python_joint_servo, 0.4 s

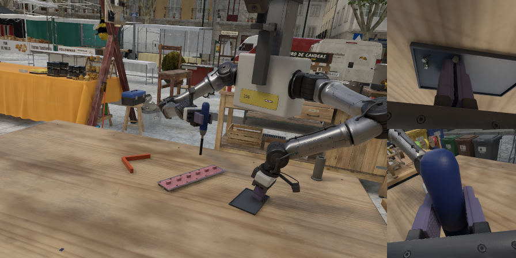R joints 41 41 -58 122 -92 16 -30, 446 -9 238, 26 96 1, 96 -26 1, 31. L joints 84 58 -118 113 78 -49 -23, 430 264 19, 4 -23 -97, 99 16 0, 2. Torso joints 290. Base. Camera 1240 689 501, -69 -66 -28, -71 70 9
right.servo_j([0.719, 0.714, -1.012, 2.133, -1.600, 0.275, -0.525])
right.gripper.move(0.031)
left.servo_j([1.474, 1.004, -2.064, 1.981, 1.368, -0.855, -0.397])
left.gripper.move(0.002)
torso.move(0.290)
base.move(0.000, 0.000, 0.000)

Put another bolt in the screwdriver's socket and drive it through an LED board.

right.servo_j([0.720, 0.714, -1.011, 2.134, -1.599, 0.275, -0.525])
right.gripper.move(0.000)
left.servo_j([1.473, 1.003, -2.064, 1.979, 1.367, -0.853, -0.397])
left.gripper.move(0.005)
